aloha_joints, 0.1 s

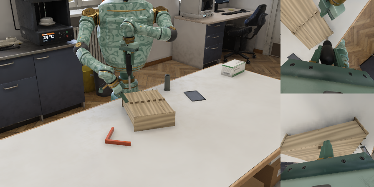R joints 66 17 -71 52 114 -80 -49, 568 -75 101, -4 51 -86, -100 -9 0, 0. L joints 82 3 -71 85 125 -135 85, 448 -37 290, 0 0 -100, -68 -73 0, 35. Torso joints 368. Base. Camera 2092 -255 834, -90 16 -41, 17 99 0
[1.430, 0.049, -1.239, 1.484, 2.181, -2.364, 1.492, 0.32, 1.149, 0.303, -1.237, 0.907, 1.986, -1.396, -0.849, 0.00, 0.368, 0.000, 0.000, 0.000]

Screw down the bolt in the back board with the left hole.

[1.432, 0.049, -1.237, 1.481, 2.184, -2.366, 1.488, 0.00, 1.146, 0.295, -1.240, 0.895, 1.981, -1.392, -0.855, 0.00, 0.368, 0.000, 0.000, 0.000]
